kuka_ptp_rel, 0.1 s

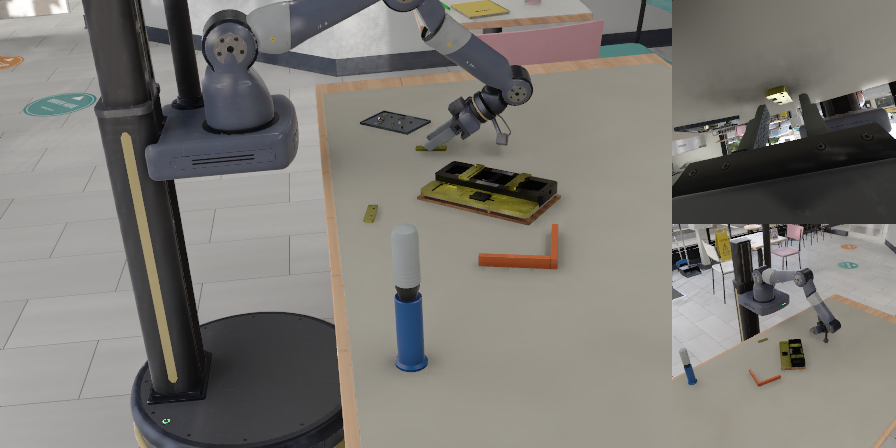R joints -4 82 48 15 103 13, 477 81 20, -80 19 -57, -23 -97 0, 40. Torso joints 513. Base. Camera 230 -1797 763, 1 90 -44, 100 -5 -8

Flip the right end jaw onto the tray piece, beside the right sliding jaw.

PTP_REL {A1 0.00, A2 0.11, A3 -0.06, A4 0.00, A5 -0.05, A6 -0.01}
